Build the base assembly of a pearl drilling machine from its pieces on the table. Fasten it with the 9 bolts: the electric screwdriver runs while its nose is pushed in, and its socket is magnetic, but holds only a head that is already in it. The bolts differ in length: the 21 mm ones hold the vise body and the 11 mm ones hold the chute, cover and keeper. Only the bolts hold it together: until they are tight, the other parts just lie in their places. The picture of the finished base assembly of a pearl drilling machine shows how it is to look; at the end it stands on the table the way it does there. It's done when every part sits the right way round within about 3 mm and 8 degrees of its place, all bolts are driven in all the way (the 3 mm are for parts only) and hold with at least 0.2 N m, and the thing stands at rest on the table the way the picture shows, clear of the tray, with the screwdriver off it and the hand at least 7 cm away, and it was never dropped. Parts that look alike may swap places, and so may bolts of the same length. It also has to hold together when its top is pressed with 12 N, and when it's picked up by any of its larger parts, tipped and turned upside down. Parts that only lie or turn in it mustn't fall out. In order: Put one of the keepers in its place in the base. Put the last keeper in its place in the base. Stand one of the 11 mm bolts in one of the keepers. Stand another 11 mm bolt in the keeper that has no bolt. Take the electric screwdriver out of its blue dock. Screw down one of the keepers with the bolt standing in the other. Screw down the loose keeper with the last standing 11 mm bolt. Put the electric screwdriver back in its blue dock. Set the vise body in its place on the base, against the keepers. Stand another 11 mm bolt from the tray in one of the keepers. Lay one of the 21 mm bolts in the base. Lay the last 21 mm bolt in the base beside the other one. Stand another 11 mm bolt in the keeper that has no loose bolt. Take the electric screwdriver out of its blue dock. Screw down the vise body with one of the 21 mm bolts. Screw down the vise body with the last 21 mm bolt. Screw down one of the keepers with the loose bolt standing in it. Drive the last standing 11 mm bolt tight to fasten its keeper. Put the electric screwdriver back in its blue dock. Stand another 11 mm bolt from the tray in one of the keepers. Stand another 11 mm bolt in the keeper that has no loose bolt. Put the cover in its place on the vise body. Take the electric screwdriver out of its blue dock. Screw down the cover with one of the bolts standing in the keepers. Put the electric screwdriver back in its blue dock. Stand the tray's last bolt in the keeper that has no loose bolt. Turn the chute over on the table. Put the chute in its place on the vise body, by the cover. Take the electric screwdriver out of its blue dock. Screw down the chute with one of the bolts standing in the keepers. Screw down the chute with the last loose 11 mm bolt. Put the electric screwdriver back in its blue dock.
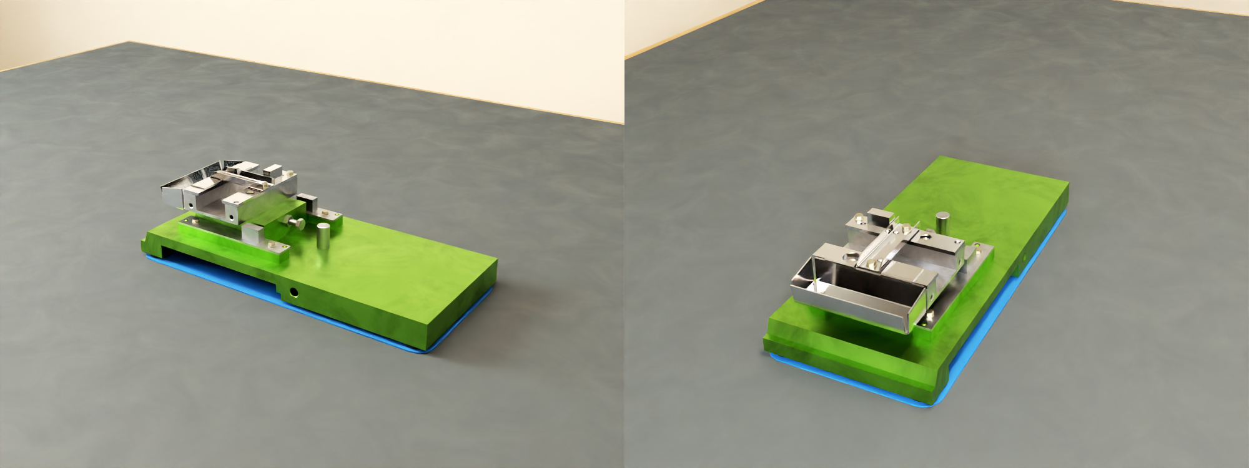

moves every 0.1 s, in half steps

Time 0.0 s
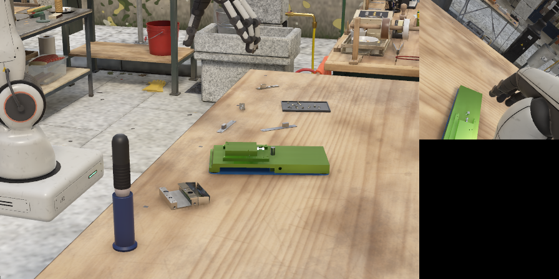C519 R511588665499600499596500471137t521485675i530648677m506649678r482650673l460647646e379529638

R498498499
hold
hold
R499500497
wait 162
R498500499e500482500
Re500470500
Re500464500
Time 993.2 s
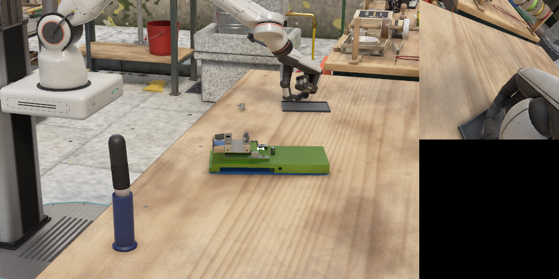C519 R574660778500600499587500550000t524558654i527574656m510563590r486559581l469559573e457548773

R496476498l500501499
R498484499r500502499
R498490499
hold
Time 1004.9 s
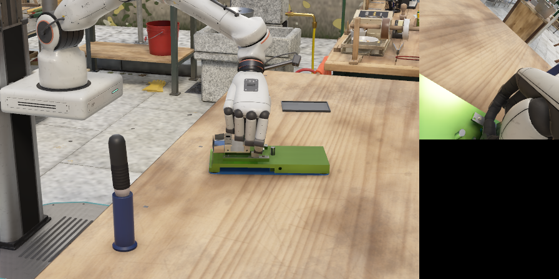C519 R533652643499600500491500400000t525558654i527574656m510563590r486561580l469559573e451561738

Rm500500499
Rt501506496l500501500
Rt501504498i500498500
Rt501503498m499500503r500499502l501499502
Rm499499504r500498503l501498503
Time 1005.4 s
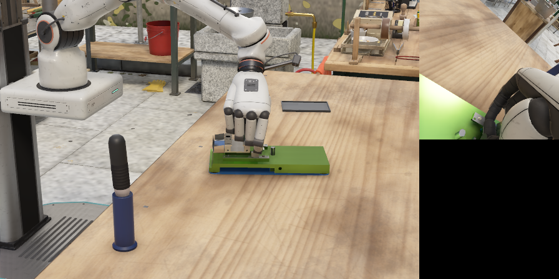C519 R533652643499600500491500400000t524558654i527574656m509563590r486561580l469559573e451561738

Rt500503499m500500503r500499502l501499502
Rt500501500i500499500m501500500
Rt500500499i500501500m500501497r500501498l500501498
R498498499t500499500
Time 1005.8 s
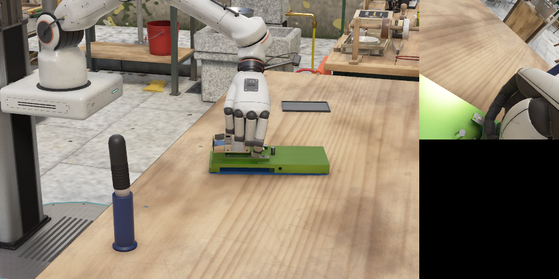C519 R533651643499600500491500400000t524558655i527574656m510563591r486560582l469558574e451561738

Rt500498500i500502500r500501498
Rt500497500i499503500
R499498502i499504500
hold
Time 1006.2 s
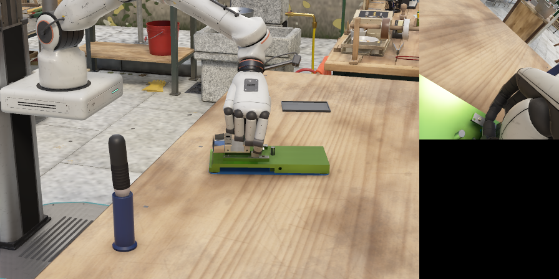C519 R533652643499600500491500400000t524555654i526577656m509564589r486561580l469559573e451561738

hold
Ri500501500
R498498499
hold
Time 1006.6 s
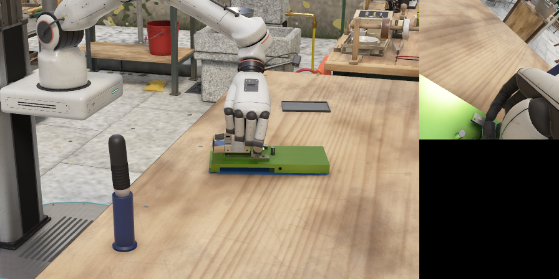C519 R533652643499600500491500400000t524555654i526579656m509564589r486561580l469559573e451561738

R498498499i500499500
R498498504
R499498508
R499498508
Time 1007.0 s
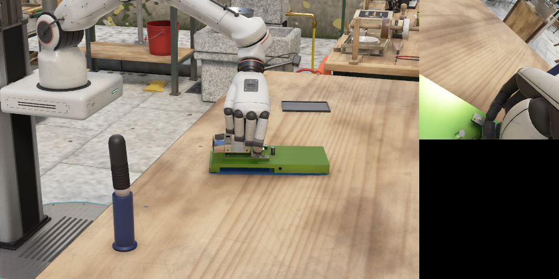C519 R533652643499600500491500400000t524555654i526578656m509563589r486561580l469559573e451561738

hold
Rt500496500i499505501m500499506r500499502l500499502
Ri499507501r499500505l501497508
Ri499507501m500497507r499499506l501498507
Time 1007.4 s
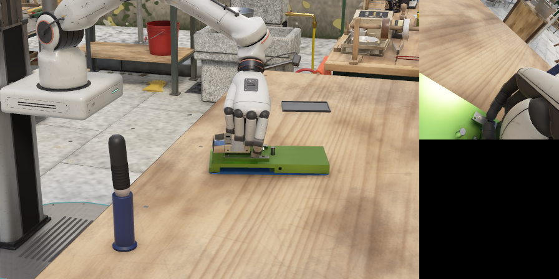C519 R533652644499600500491500400000t524552654i526582656m509562594r486560583l469557576e451561738

Rm500499508r500499504l501499503
Ri499503501m500500507r501496506l500500502
Rm500502505l500500502
Rm500500503r500498505
